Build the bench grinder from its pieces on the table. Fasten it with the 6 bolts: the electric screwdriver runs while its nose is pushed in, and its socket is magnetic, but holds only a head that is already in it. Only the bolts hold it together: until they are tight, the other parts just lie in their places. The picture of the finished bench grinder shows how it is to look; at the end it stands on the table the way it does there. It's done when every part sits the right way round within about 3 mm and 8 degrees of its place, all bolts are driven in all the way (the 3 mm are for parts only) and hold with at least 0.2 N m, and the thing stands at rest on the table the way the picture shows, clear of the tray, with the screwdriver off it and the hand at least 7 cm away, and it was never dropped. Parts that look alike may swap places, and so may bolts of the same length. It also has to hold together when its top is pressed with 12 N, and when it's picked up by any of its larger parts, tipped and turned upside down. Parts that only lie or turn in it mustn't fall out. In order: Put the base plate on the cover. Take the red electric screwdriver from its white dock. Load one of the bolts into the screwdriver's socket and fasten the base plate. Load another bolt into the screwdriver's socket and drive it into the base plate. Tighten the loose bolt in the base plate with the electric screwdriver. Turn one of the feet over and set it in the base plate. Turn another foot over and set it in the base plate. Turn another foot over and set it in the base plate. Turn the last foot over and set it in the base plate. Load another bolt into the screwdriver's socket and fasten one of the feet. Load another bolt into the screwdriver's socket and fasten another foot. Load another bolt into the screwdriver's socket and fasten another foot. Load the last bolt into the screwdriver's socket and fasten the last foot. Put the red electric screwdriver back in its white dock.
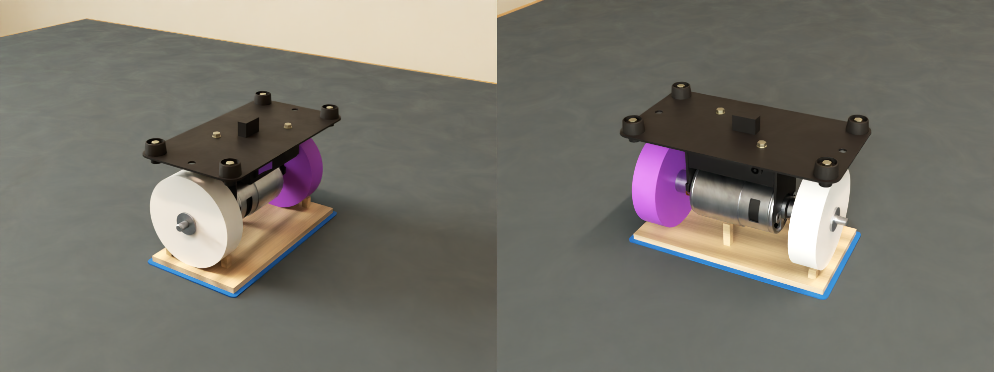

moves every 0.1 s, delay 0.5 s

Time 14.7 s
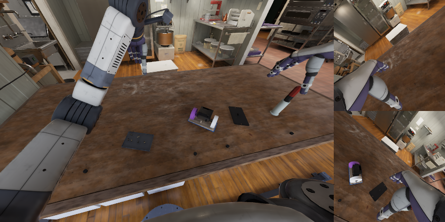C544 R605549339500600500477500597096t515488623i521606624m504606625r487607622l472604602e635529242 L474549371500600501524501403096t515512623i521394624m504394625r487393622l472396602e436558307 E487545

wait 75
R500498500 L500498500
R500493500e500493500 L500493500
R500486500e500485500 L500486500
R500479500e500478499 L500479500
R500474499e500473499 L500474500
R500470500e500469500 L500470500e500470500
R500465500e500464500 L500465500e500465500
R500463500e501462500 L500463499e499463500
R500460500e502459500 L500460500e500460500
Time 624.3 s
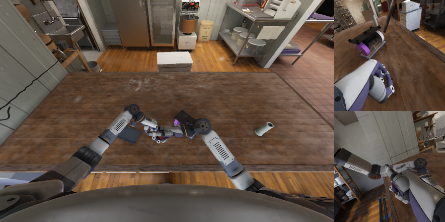C552 R485621291444549433418477552000t567595580i522539573m505532559r489530556l472539569e580630251 L478673334503594465400500491000t519459605i519447607m506455563r490457556l478458551e418619280 E500552

R501546485517482500500
R502547489517482501500
R502546493516483501500
R501540498513486502500
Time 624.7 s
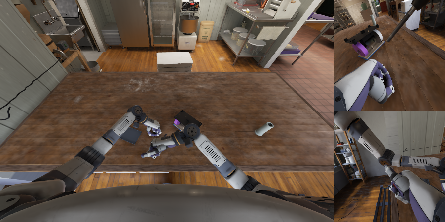C552 R483636281465567435406475524000t567595580i522539573m505532559r489530556l472539569e580630254 L479675334503594465400500491000t519460605i519447607m506455563r490457556l478458551e419619280 E500552

R501532505509491502500
R500523510505495501500
R500516513503498500500
R499511512
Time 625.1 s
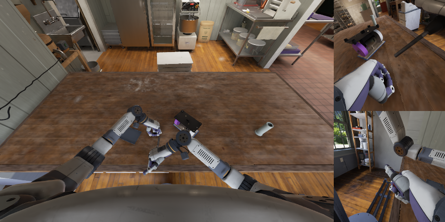C552 R484654275480581444404472495000t567595580i522539573m505532559r489530556l472539569e579630255 L479675334503594465400500491000t519460605i519447607m506455563r490457556l478458551e419619280 E500552

R499507509
R499503505
R500501503
hold
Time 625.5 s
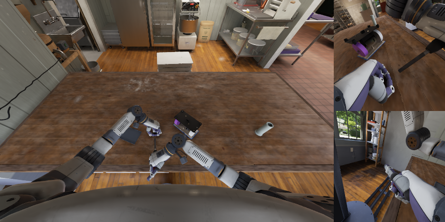C552 R484666277484586451406472481000t567595580i522539573m505532559r489530556l472539569e576630258 L479675334503594465400500491000t519460605i519447607m506455563r490457556l478458551e419619280 E500552

hold
hold
R500499500501500500500
R500500500
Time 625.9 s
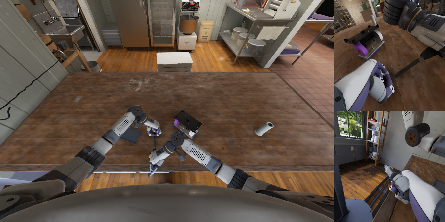C552 R484669280484586451406472481000t567595580i522539573m505532559r489530556l472539569e575630259 L479675334503594465400500491000t519460605i519447607m506455563r490457556l478458551e419619280 E500552

R500501500
R500502501
R500502501
hold
R500501500
R500502500
